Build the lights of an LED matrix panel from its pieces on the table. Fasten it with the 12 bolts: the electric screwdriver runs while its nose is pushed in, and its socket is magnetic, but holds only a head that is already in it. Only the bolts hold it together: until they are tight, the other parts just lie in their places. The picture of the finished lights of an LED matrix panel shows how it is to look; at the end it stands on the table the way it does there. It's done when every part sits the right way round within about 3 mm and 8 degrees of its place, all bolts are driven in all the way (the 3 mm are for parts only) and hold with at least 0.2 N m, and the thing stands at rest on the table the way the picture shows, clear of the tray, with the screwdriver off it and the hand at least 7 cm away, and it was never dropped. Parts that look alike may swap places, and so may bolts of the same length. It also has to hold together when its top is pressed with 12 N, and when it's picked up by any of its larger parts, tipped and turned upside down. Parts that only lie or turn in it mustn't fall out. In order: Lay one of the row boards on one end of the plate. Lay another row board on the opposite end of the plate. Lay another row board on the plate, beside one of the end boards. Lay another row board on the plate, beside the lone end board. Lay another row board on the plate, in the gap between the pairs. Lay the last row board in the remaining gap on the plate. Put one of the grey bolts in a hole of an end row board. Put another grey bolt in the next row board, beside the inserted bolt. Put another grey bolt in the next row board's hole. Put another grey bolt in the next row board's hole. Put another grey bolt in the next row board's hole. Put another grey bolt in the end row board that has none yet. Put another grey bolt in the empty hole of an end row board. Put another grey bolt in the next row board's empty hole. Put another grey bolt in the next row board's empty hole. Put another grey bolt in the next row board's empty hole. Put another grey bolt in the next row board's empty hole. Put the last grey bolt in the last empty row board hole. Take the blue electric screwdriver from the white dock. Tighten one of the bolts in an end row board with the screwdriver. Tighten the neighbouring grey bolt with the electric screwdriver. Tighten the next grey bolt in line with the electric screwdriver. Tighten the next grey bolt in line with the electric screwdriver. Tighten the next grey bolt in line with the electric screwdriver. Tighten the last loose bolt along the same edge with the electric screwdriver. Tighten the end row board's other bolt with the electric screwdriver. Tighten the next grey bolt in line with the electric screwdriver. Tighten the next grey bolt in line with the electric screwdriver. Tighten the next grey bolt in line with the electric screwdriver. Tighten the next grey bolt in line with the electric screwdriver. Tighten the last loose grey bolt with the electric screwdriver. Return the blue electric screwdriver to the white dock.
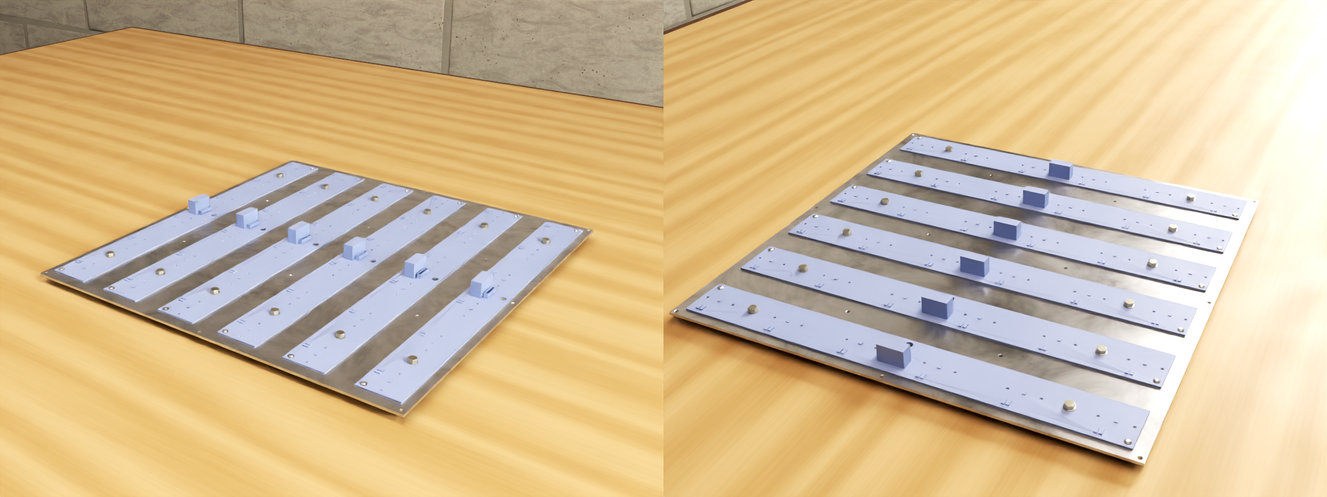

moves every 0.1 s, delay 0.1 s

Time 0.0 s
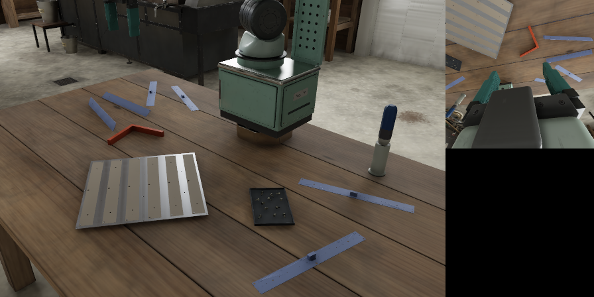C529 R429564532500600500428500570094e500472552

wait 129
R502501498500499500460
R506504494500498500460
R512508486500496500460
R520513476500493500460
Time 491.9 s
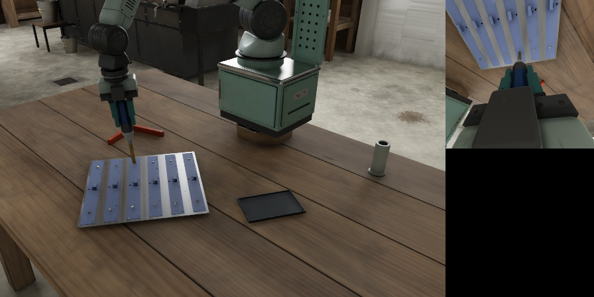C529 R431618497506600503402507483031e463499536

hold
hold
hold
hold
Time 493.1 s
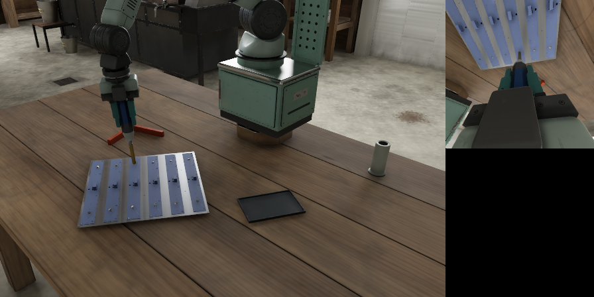C529 R432618497505600502402505483031e463498537

R502503502499500501500
R502503501499500501500
R502504501500500501500
R502504501500500501500
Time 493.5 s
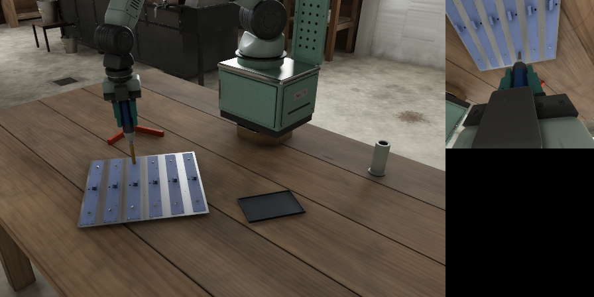C529 R433619497502600501401502483031e464497537

R502503501499500501500
R502503501
R502503501500500501500
R501504501
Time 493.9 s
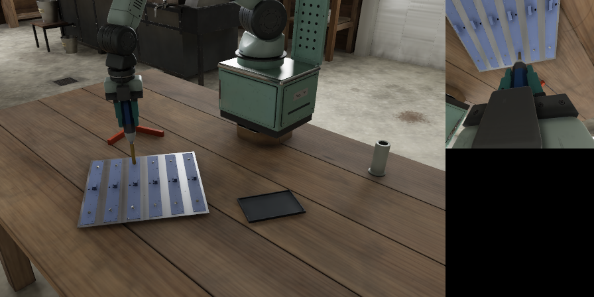C529 R433619498501600500401501483031e465497537

hold
hold
R500503500500500500500
hold
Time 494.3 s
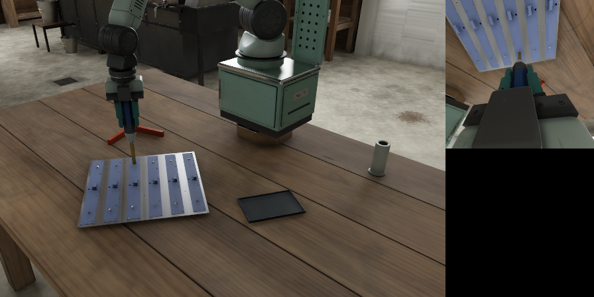C529 R433619498500600499401500483031e465496537

R500504501
hold
hold
hold
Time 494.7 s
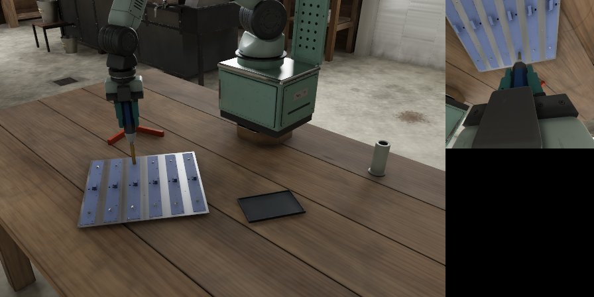C529 R433620498501600499401500483031e465497537

R501503500
R501504500
hold
hold
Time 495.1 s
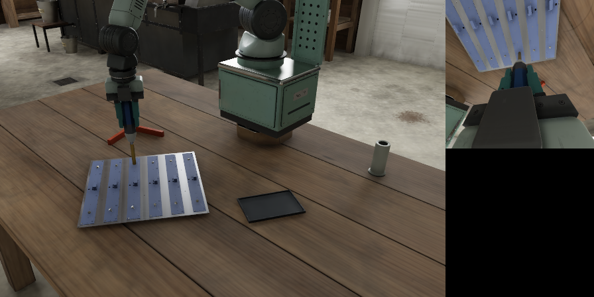C529 R433620498500600499401500483031e465496537

hold
hold
hold
hold
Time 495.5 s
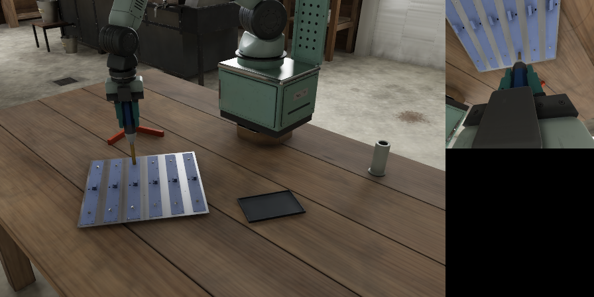C529 R433620498500600499401500483031e465497537

hold
R500504500
hold
hold
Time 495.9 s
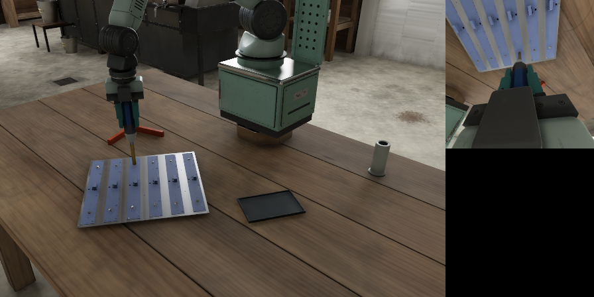C529 R433620498500600499401500483031e465497537

hold
hold
hold
hold
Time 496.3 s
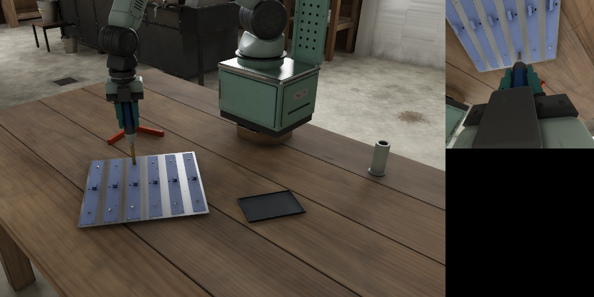C529 R433620498500600499401500483031e465497537

hold
hold
hold
hold
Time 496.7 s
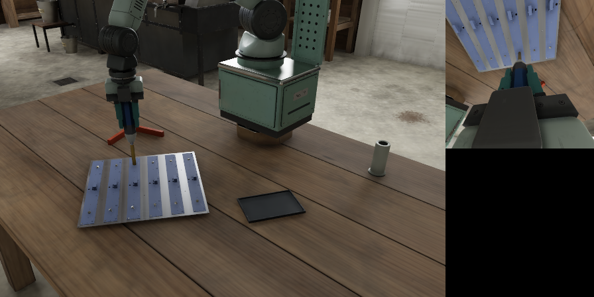C529 R433620498500600499401500483031e465497537

hold
hold
hold
hold
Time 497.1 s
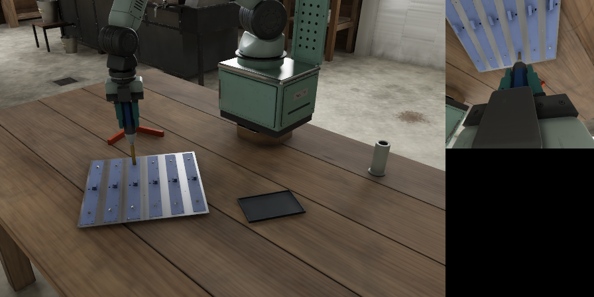C529 R433620498500600499401500483031e465497537

hold
hold
hold
hold
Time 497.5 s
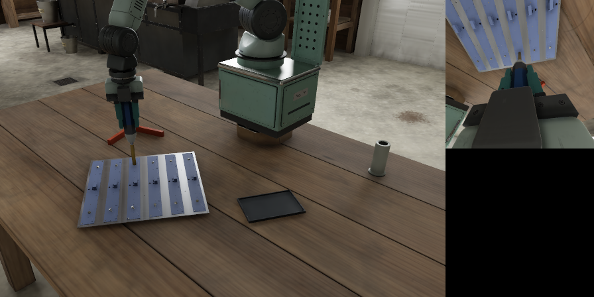C529 R433620498500600499401500483031e465497537

R502500500500500501500
R505497501500500503500
R509499501499500507500
R513501502499500510500
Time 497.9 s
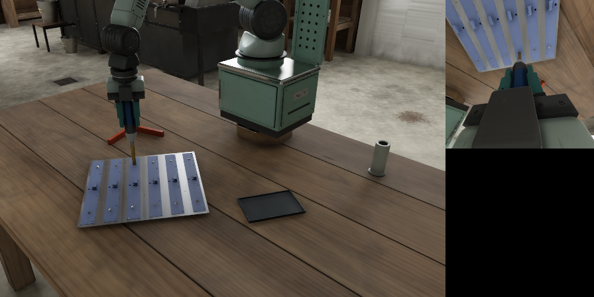C529 R434619498498600499401498483031e467495536

R516501502499500513500
R517502503499500513500
R517504502500500512500
R516505501500500509500
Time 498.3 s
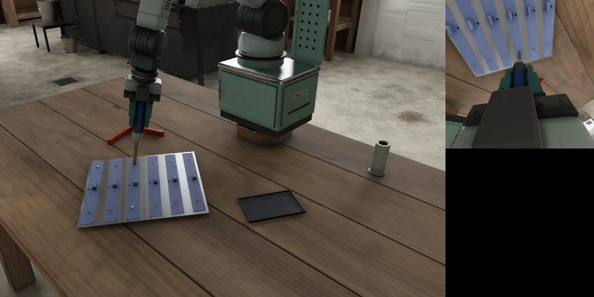C529 R440620499478597496404478483031e481489523

R515504501500500508500
R514506501500500508500
R513505500500500509500e549523456
R509503500499500507500
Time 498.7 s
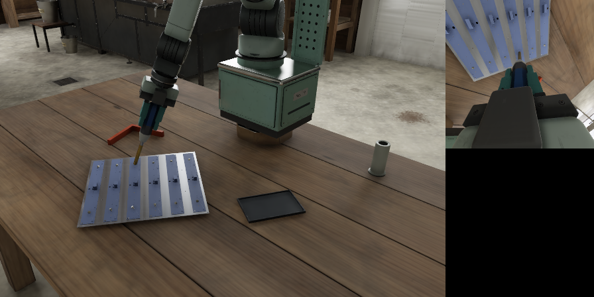C529 R446621499462592495409462484031e504494501

R505500500499500504500
R501496499500500500500
R498492498502500498500
R489492494505501495500
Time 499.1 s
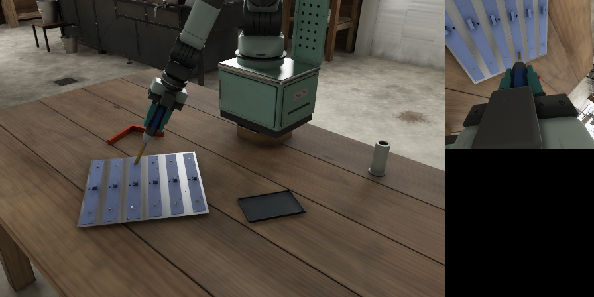C529 R448621499456590495412456484031e513496495

R479493489508502493500
R472493486509502492500
R472494486509501493500e451499529
R479496489506501495500
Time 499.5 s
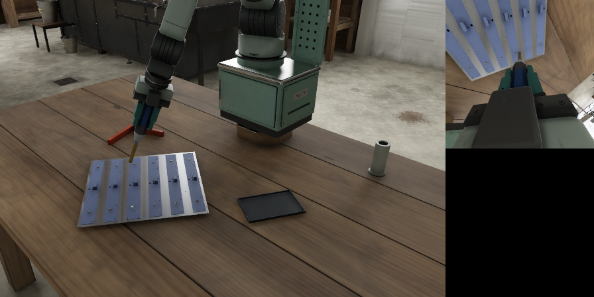C529 R441619495465593505408466482030e496491507

R488499493504501496500
R494500497
hold
hold
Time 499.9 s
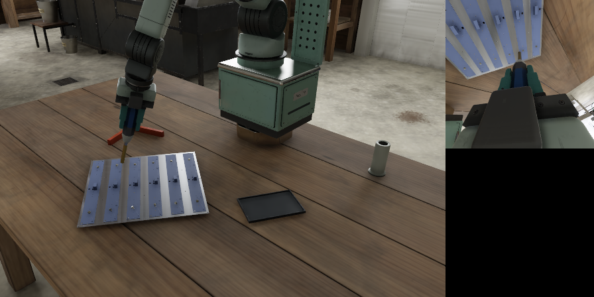C529 R434618492471595512406473481031e487494511

hold
hold
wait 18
R497499499
R492500498
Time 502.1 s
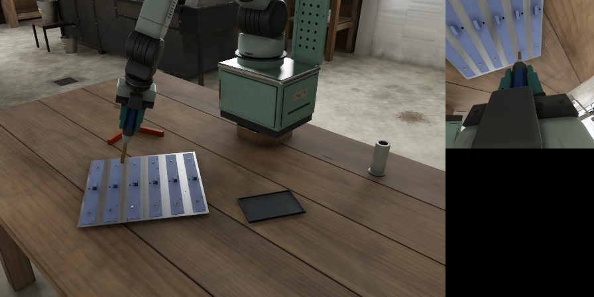C529 R434618492471595512406473481031e487494511

R491501498
R493501498
R496502499
R498502500
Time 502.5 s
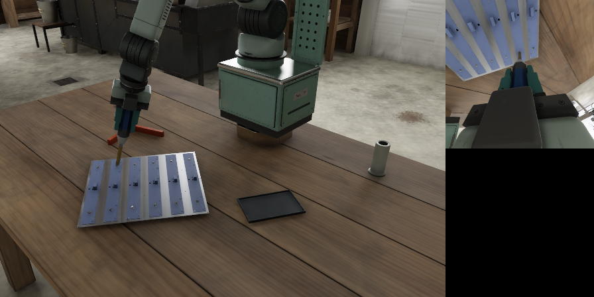C529 R431619491471595512406473481031e484495511

R499501501
R501500500
R501500500
hold
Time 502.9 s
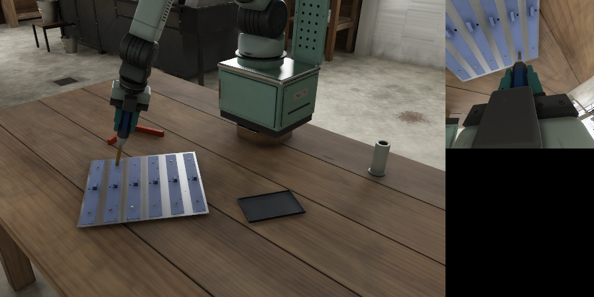C529 R431620491470595512406473481031e484496511

R501500500
R502501499
R500500500500500499500
R498500501499500497500
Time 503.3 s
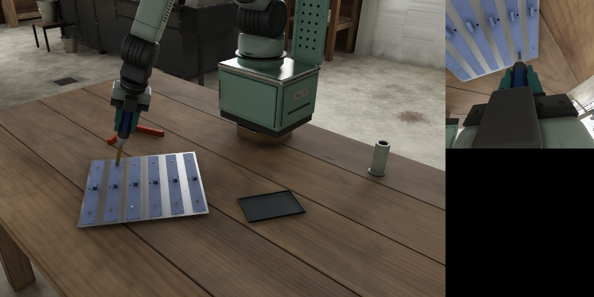C529 R431620491470594513406472481031e485496510

R495499502498501495500
R495499503498500495500
R495500503498500495500
R494500503498500496500
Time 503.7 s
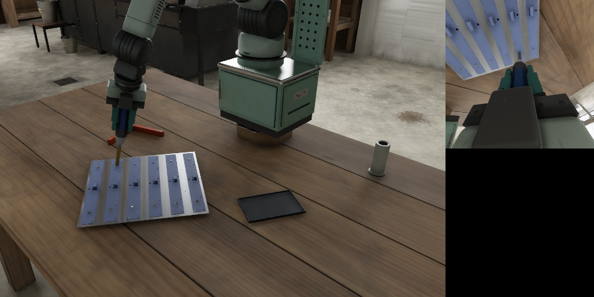C529 R429619492476596510404478482031e480495515

R494499503498500496500
R494499503498500496500
R494500502498500496500
R494499502498500496500
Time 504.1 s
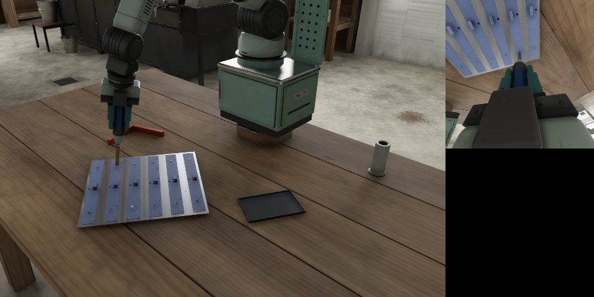C529 R426619493483598507403485482031e473496522

R494498503498500496500
R494497503498500495500
R495498503498500496500
R496499502498500497500
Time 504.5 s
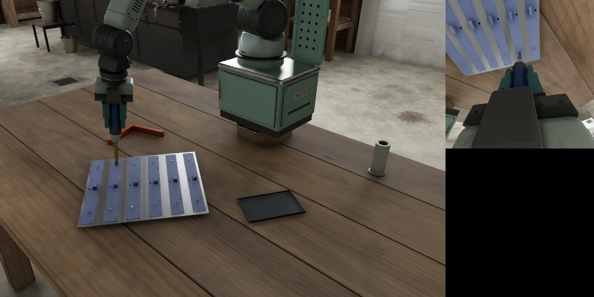C529 R424618494489599504402490483031e469497527

R496499501499500497500
R497499501499500497500
R498498501
hold
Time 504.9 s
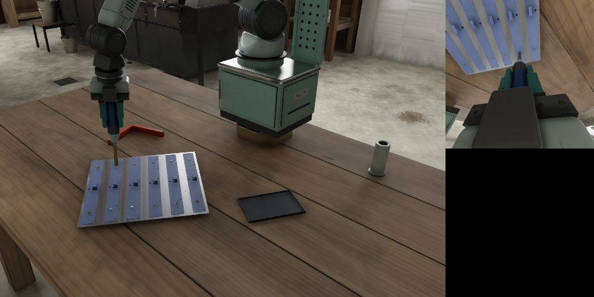C529 R423618495494600502402494483031e466498531

hold
hold
hold
hold
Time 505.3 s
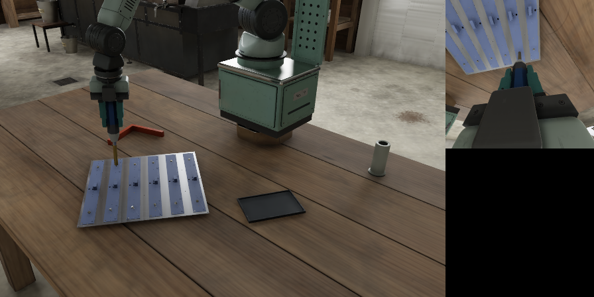C529 R423618495494600502402494483031e466498531

hold
hold
hold
hold
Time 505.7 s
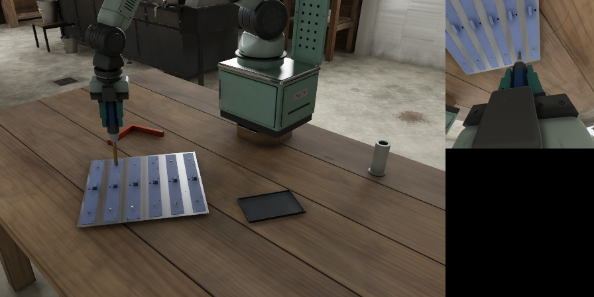C529 R423618495494600502402494483031e466498531

hold
hold
hold
hold
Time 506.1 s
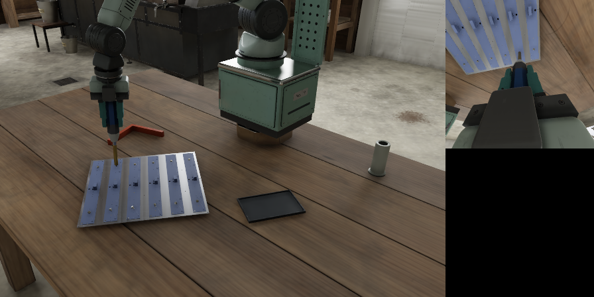C529 R423618495494600502402494483031e466498531

hold
hold
hold
R499500500500500499500
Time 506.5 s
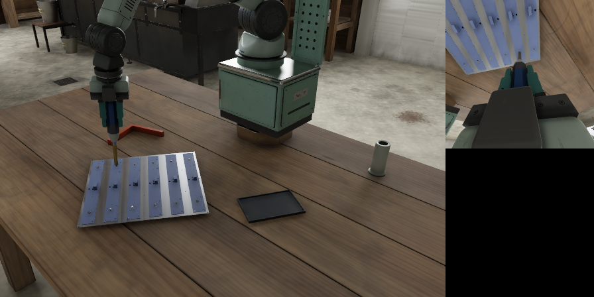C529 R423618495494600502402494483031e466498531

R498501501
R499502501500500499500
R498502502500500499500
R498503502500500498500
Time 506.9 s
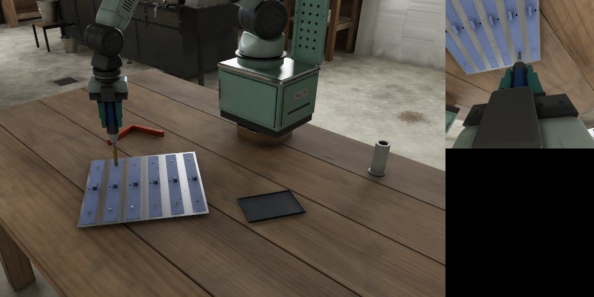C529 R422618495496600501402496483031e464499532

R498504502500500498500
R499504502500500499500
R499504502500500499500
R499504501500500499500
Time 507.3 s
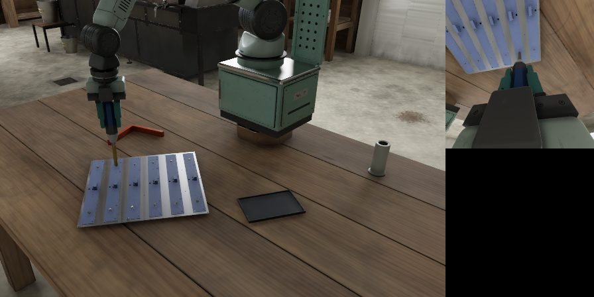C529 R421619495498600500401498483031e463500533

R499504501500500499500
R499504501500500499500
R499504501500500499500
hold
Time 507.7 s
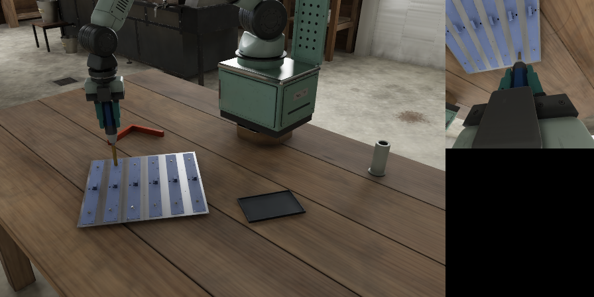C529 R421619495500600499401500483031e462501534

hold
hold
hold
hold
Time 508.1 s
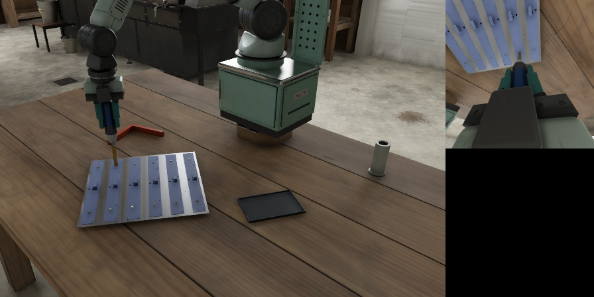C529 R421619495500600499401500483031e461501534

hold
R500504501
hold
hold
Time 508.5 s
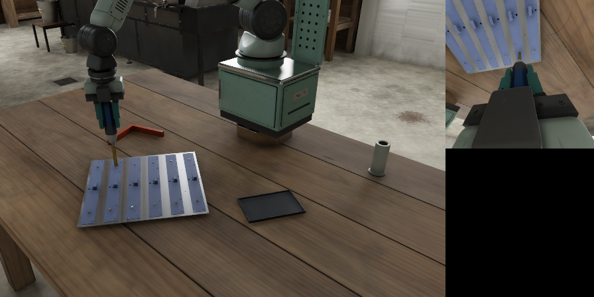C529 R421619496500600499401500483031e461501534

hold
hold
hold
R500504501
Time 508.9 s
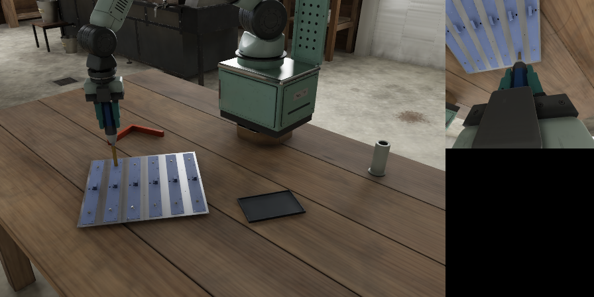C529 R421619496500600499401500483031e461501534

hold
R500504501
R501504501
hold
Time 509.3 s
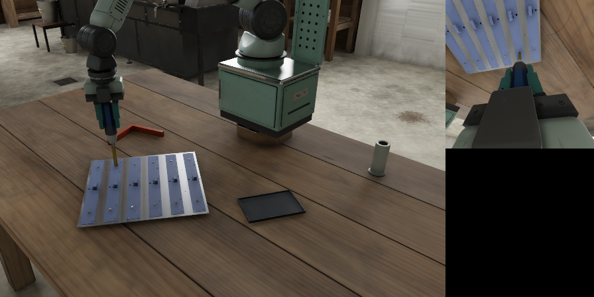C529 R421620496500600499401500483031e461502534

R500504501
hold
R500504501
hold
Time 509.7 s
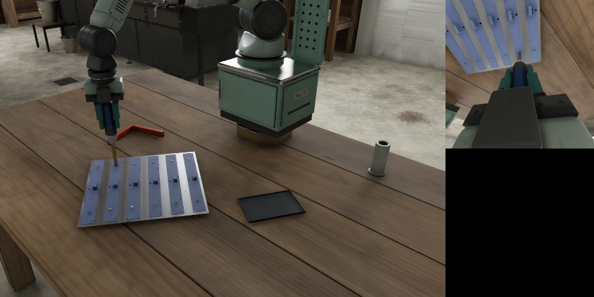C529 R421620496500600499401500483031e461502534

hold
hold
hold
hold
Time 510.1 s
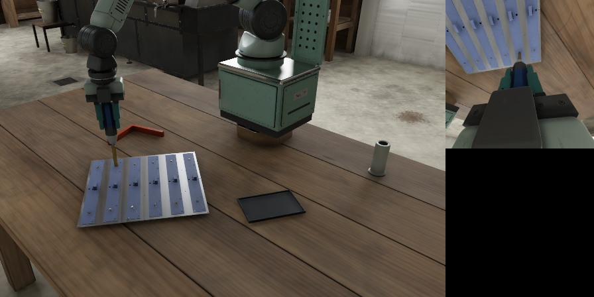C529 R421620496500600499402500482031e461502534

hold
hold
hold
hold
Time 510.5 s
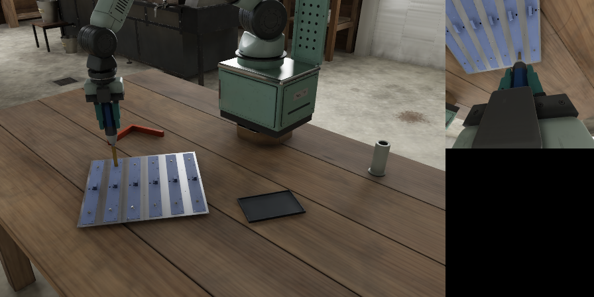C529 R421620496500600499401500483031e461502534

hold
hold
hold
hold
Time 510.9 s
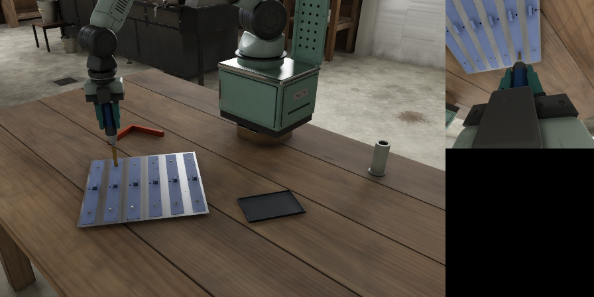C529 R421620496500600499401500483031e461502534

hold
hold
hold
hold
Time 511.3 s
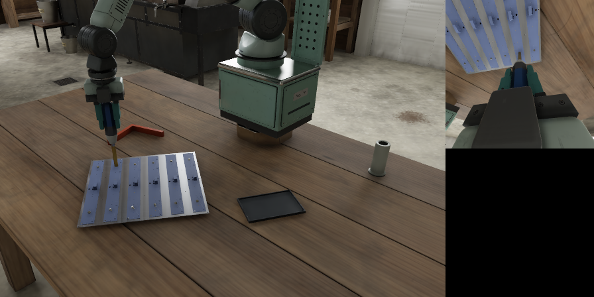C529 R421620496500600499401500483031e461502534

hold
hold
hold
hold
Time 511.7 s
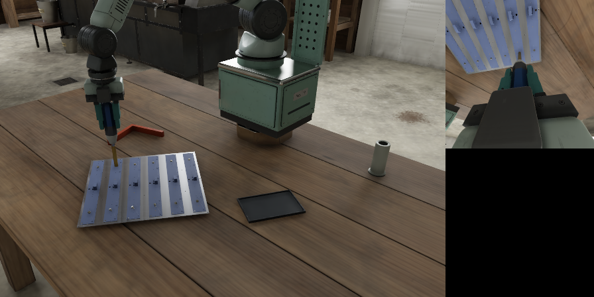C529 R421620496500600499401500483031e461502534

hold
hold
hold
hold
